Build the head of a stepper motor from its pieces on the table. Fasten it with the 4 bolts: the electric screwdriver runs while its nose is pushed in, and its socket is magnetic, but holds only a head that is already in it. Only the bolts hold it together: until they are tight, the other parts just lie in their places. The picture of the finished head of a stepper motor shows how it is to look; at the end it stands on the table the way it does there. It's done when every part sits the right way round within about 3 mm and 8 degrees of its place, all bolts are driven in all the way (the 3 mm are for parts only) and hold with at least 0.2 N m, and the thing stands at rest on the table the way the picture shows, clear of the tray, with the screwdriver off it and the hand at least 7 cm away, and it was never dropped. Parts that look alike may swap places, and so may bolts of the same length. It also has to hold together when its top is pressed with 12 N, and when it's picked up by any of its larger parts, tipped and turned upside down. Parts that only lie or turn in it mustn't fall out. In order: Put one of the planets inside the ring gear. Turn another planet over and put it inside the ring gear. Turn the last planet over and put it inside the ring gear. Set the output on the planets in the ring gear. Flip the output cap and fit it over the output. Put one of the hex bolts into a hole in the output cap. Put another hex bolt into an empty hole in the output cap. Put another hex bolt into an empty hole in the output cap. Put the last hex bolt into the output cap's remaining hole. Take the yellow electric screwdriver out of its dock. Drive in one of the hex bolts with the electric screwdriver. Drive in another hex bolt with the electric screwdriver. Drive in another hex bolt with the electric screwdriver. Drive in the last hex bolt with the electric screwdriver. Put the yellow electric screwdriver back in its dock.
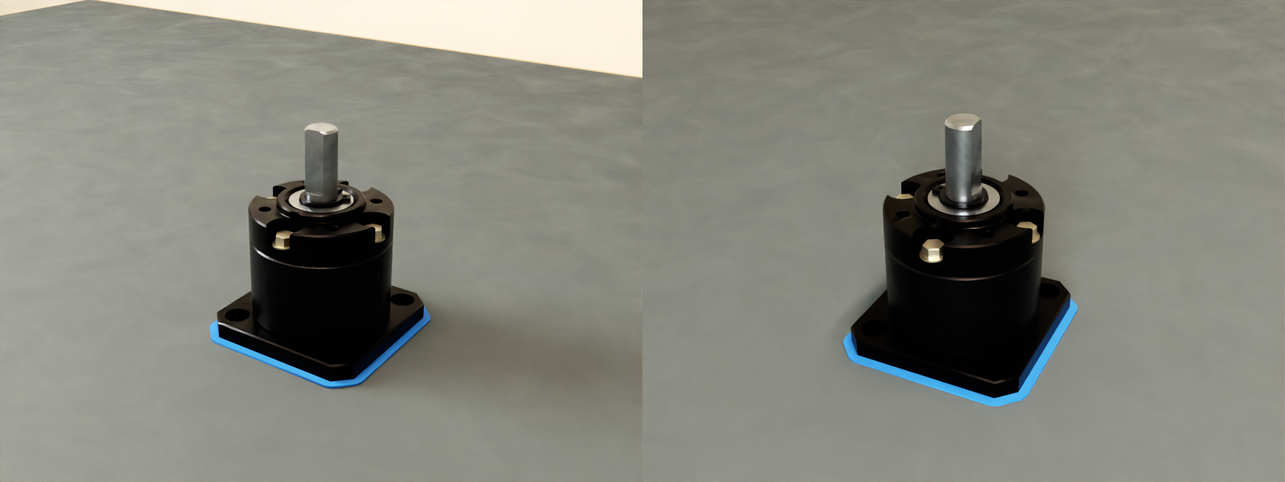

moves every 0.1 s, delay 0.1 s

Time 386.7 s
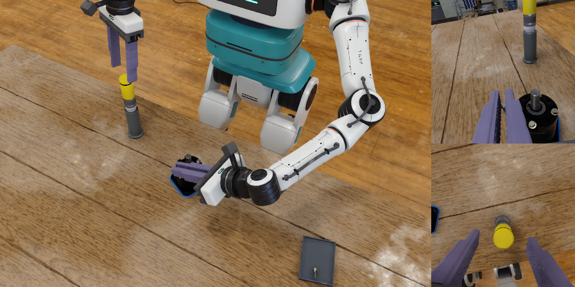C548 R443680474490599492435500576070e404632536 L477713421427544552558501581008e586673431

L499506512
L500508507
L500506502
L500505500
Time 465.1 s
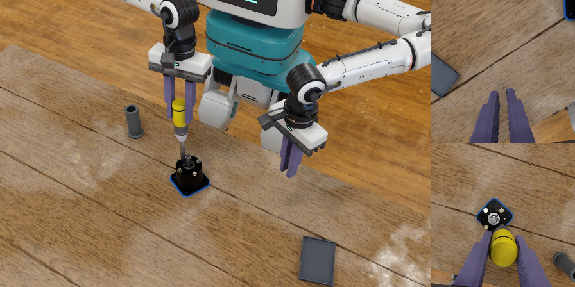C548 R481683437495599488406499534034e434626498 L546704411500600500441500581012e615626435

hold
hold
hold
Re498534494
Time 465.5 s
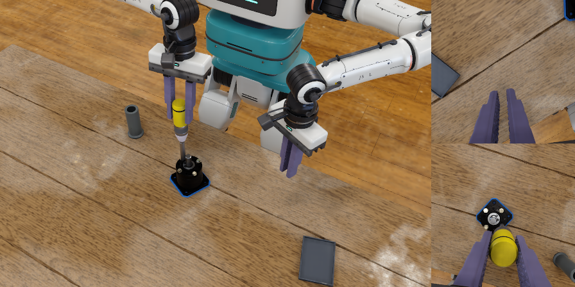C548 R481683437495599488406499534034e434626498 L546704411500600500441500581012e615626435

R499507500
R499508499
R499508499
R500509500
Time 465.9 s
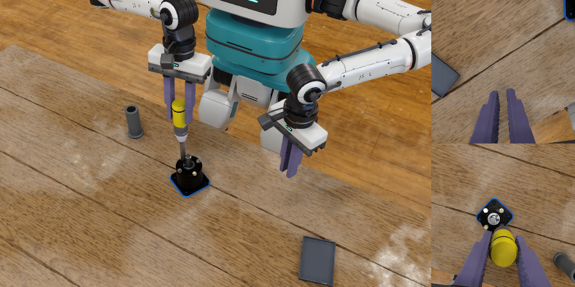C548 R481684437495599488406499534034e434634496 L546704411500600500441500581012e615625435

hold
hold
hold
R500509499
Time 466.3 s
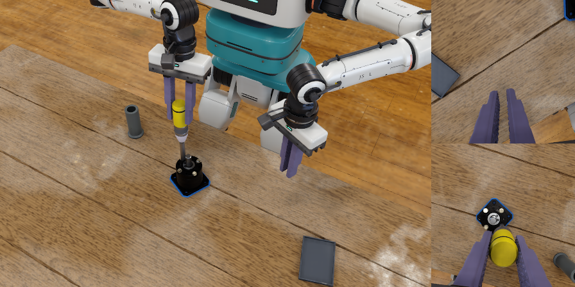C548 R481684437495599488406499534034e434634496 L546704411500600500441500581012e615626435

hold
R500509500
hold
R500509500
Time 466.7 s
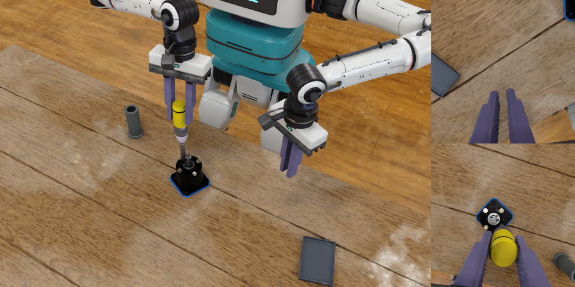C548 R481684437495599488406499534034e434634496 L546704411500600500441500581012e615626435

R499510499
hold
hold
R500509500
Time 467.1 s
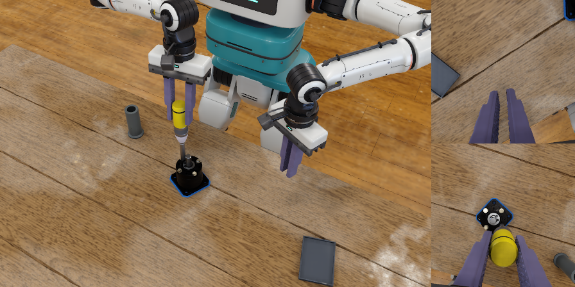C548 R481684437495599488406499534034e434634496 L546704411500600500441500581012e615625435

hold
hold
hold
hold
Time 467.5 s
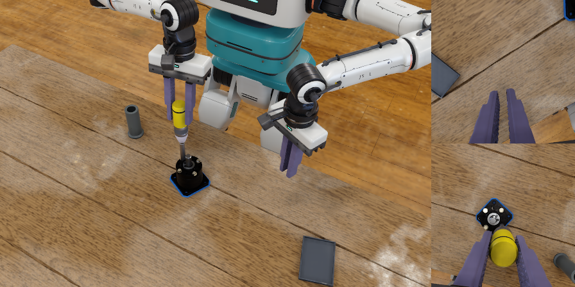C548 R481684437495599488406499534034e434634497 L546704411500600500441500581012e615626435

hold
hold
hold
hold
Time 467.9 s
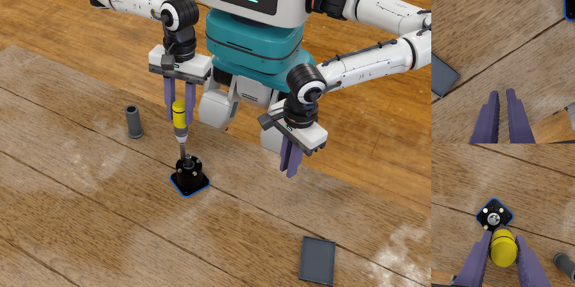C548 R481684437495599488406499534034e434634496 L546704411500600500441500581012e615626435

hold
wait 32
R500508499
R500506500
R500504500
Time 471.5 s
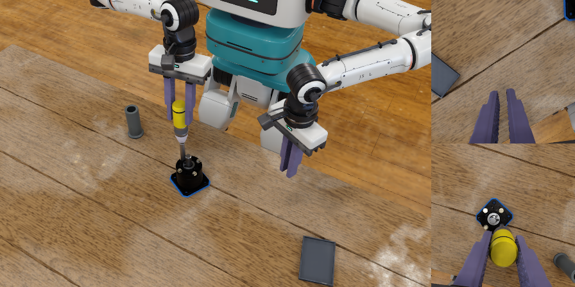C548 R481684437495599488406499534034e434634496 L546704411500600500441500581012e615626435

R500501500
R500497500
R500495500
R500492500
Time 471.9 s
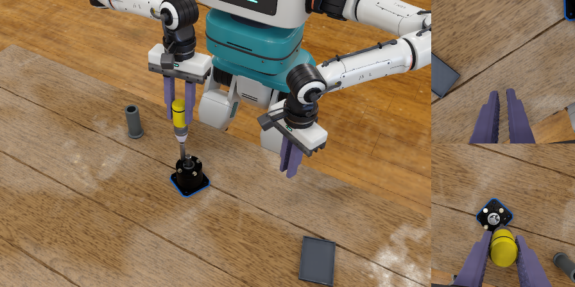C548 R481683437495599488406499534034e434634497 L546704410500600500441500581012e615626435

R501488501
R504488501
R508493500
R512497498 L500501500
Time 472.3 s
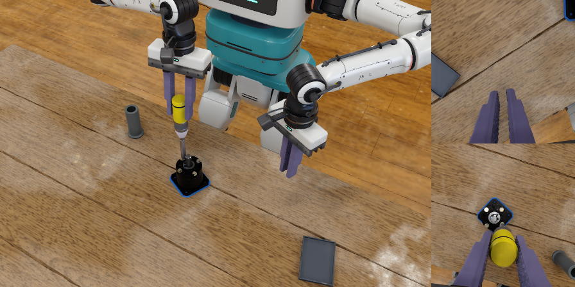C548 R481680437495599488406499534034e435632496 L546704410500600500441500581012e615625435

R516499495
R517499491
R514500485
R509500481
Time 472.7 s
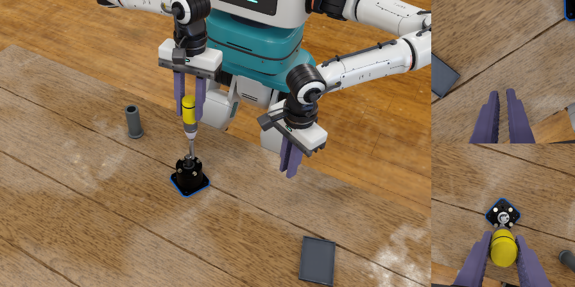C548 R488679435495599488406499534034e440631493 L546704410500600500441500581012e615626435

R503499480
R498499482
R496499487
R497499493
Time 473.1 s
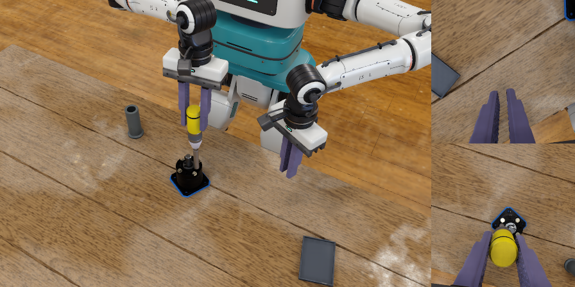C548 R490680426495599489406499534034e448631490 L546704410500600500441500581012e615626435

hold
hold
R500499500
hold
hold
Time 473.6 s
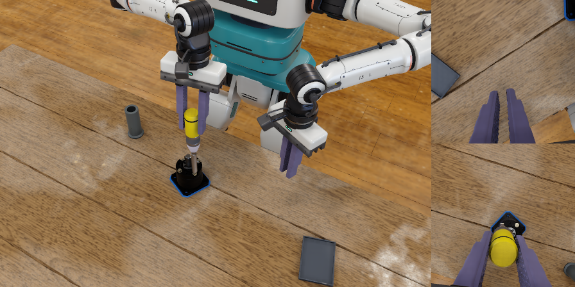C548 R489680424495599488406499534034e449631490 L546704410500600500441500581012e615626435

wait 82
R499499499
hold
R499501498
R499502498
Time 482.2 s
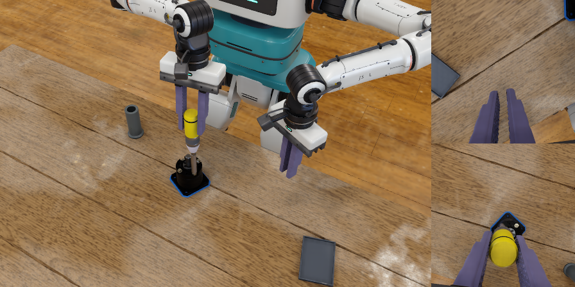C548 R489680424495599488406499534034e449631489 L546704410500600500441500581012e615626435

R499502499
R500501501
R501499501
R501499501
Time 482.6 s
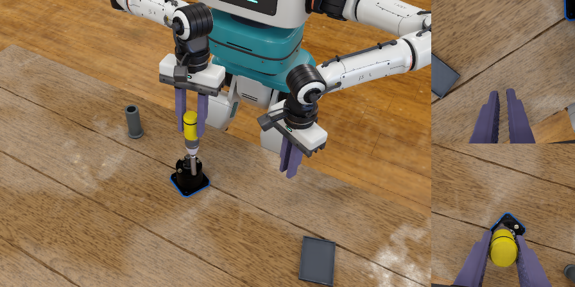C548 R488681424495599488406499534034e449632489 L546704410500600500441500581012e615626435

R502499501
R502499502
R501499503
R501499503
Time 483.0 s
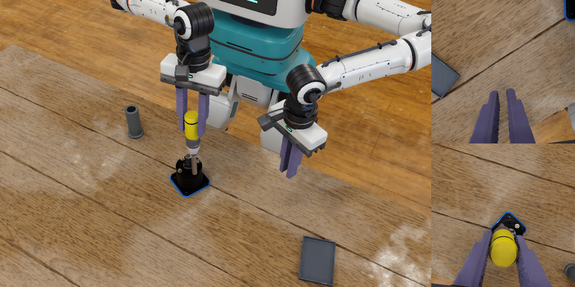C548 R489681424495599488406499534034e449632489 L546704410500600500441500581012e615626435

hold
hold
R500499500
R499499499
hold
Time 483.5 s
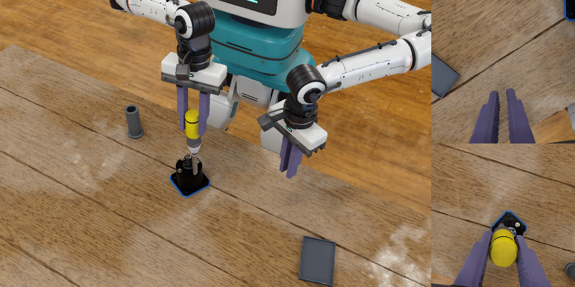C548 R489681425495599488406499534034e448632490 L546704410500600500441500581012e615626435

R500500499
R501501499
hold
hold
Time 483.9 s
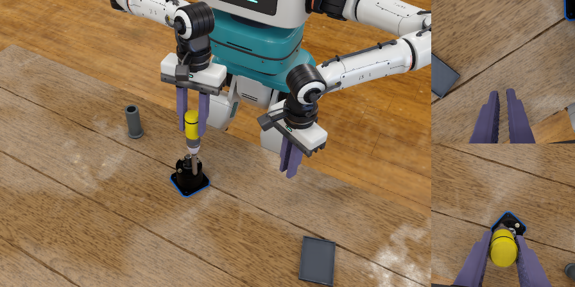C548 R489681424495599488406499534034e449632489 L546704410500600500441500581012e615626435

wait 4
R500502500
R500504500
R500506500
R500506500
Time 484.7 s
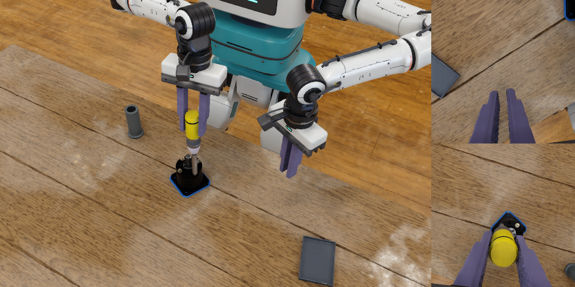C548 R489681425495599488406499534034e449632489 L546704411500600500441500581012e615626435

R500506500
R500507500
R500507499500500499500
R500507499
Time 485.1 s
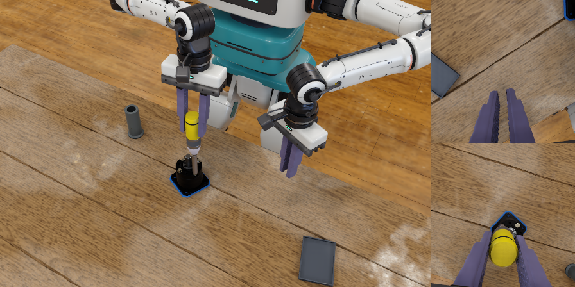C548 R489682425495599488406499534034e448633489 L546704411500600500441500581012e615626435

R500506499
R501506499
R501507499
R500508499
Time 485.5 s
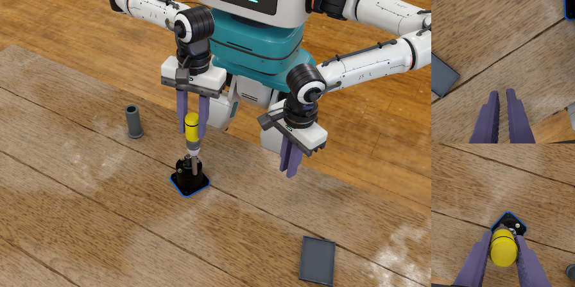C548 R489683425495599488406499534034e448633489 L546704411500600500441500581012e615626435

R500508499
hold
hold
hold
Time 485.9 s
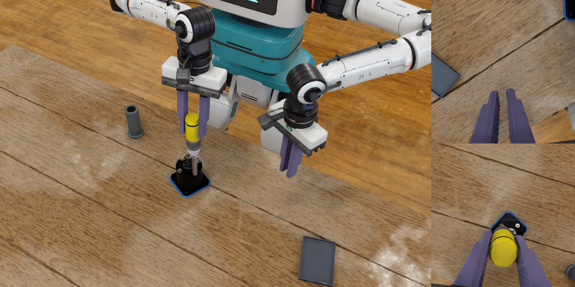C548 R489683425495599488406499534034e448633489 L546704411500600500441500581012e615626435

hold
Re503527496
hold
R500508499
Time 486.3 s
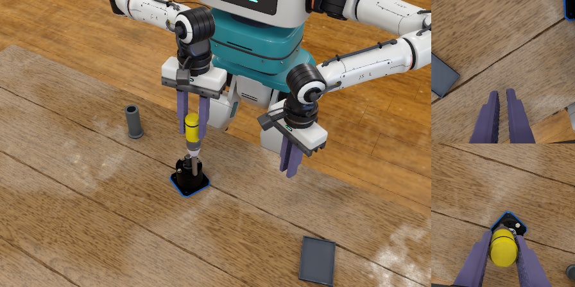C548 R489684425495599488406499533034e449637489 L546704411500600500441500581012e615625435

hold
R500508499
R500508499
R500508499
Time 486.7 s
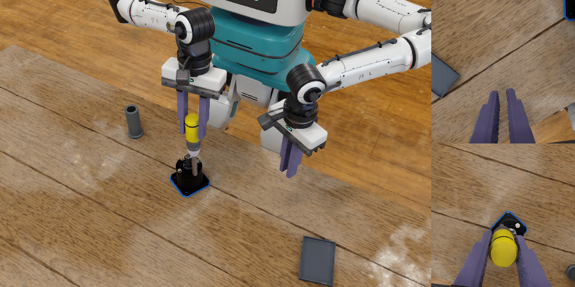C548 R489684425495599488406499534034e449639488 L546704411500600500441500581012e615625435

R500509499
hold
hold
hold
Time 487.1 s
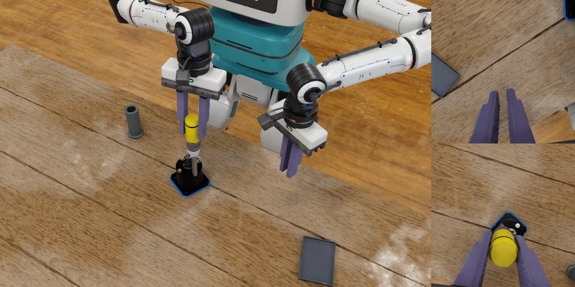C548 R489684425495599488406499534034e449640488 L546704411500600500441500581012e615625435

R500509499
hold
hold
hold
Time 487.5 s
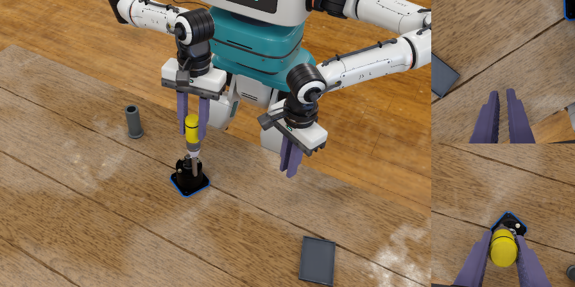C548 R489684425495599488406499534034e449640488 L546704411500600500441500581012e615625435

hold
hold
hold
hold
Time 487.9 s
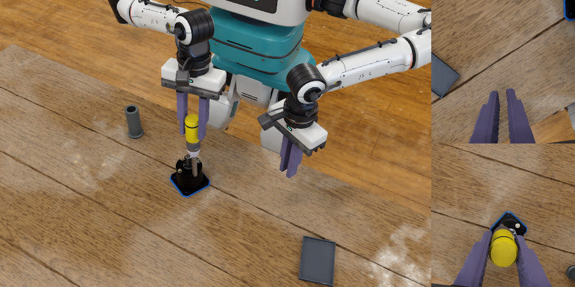C548 R489684425495599488406499533034e449640488 L546704411500600500441500581012e615625435

hold
hold
hold
hold
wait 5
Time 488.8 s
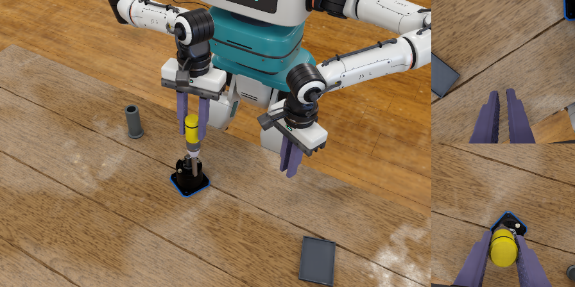C548 R489684425495599488406499534034e449640488 L546704411500600500441500581012e615625435

hold
hold
hold
hold
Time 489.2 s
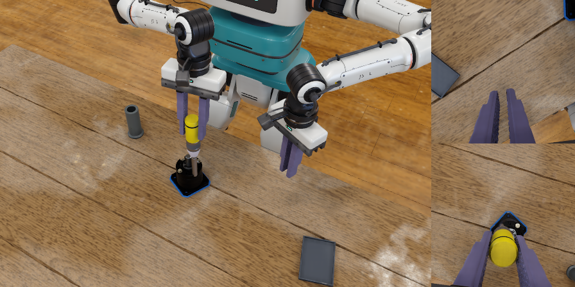C548 R489684425495599488406499534034e449640488 L546704411500600500441500581012e615625435

hold
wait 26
R501506499
R500504499
R500500499
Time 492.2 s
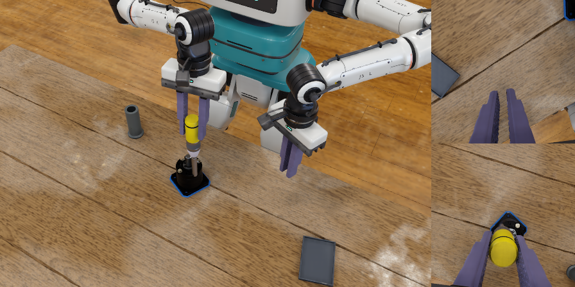C548 R489684425495599488406499534034e449640488 L546704411500600500441500581012e615625435

R500497499
R501494499
R500492499
R500487500e500490501
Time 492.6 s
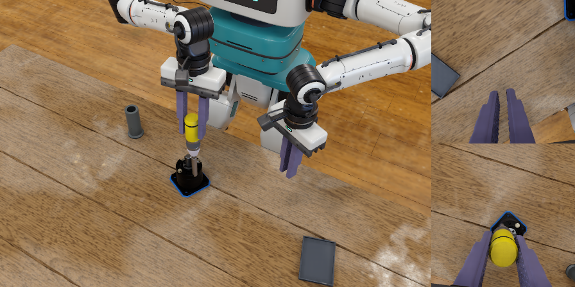C548 R489683424495599489406499534034e449639488 L546704410500600500441500581012e615625435

R497488500e497487502
R490493500
R484496500e490494504
R480498503
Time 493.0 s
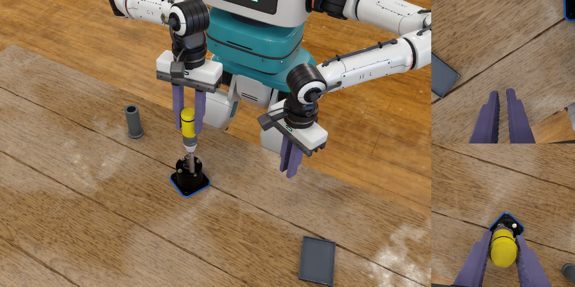C548 R486679424496599488406500534034e448635489 L546704410500600500441500581012e615625435

R482498505
R488499505
R493499503
hold
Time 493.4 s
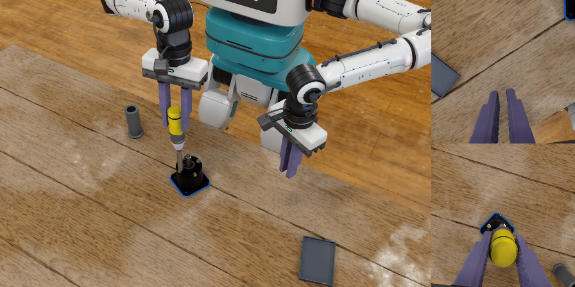C548 R479679426496599488406500534034e442635491 L545704410500600500441500581012e615625435

hold
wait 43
R500499501
R500500501
R499502501
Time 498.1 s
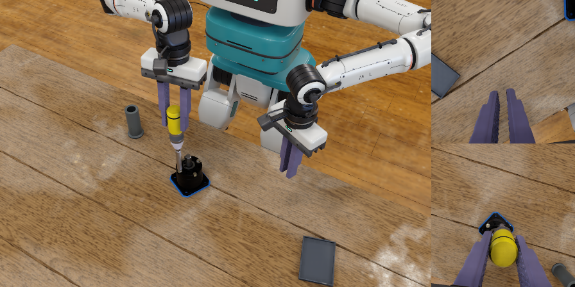C548 R479679426495599488406500534034e442635492 L546704410500600500441500581012e615625435

R499504501
R499504500
R500503500
R500502500
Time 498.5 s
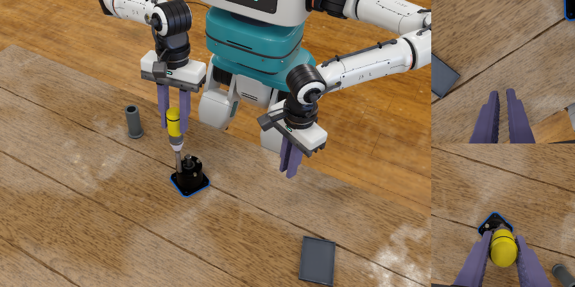C548 R479681426496599488406500534034e441636492 L546704410500600500441500581012e615625435

R500502500
R501502500
hold
hold
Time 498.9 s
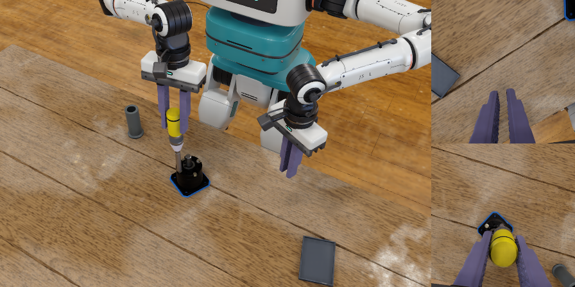C548 R479681426495599488406500534034e441637492 L546704410500600500441500581012e615625435

R500502500
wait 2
R500503500
R500506500
R500507500
R501507500
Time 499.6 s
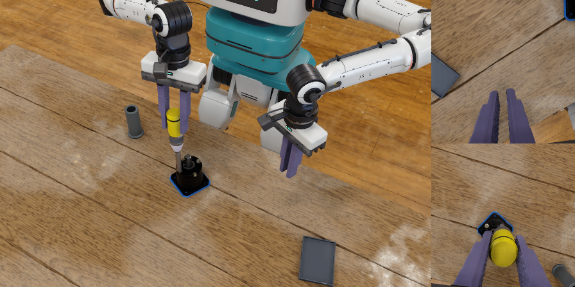C548 R479681426495599488406500534034e441637492 L546704411500600500441500581012e615625435

R501507500
R501507499
R500508499
R500506499
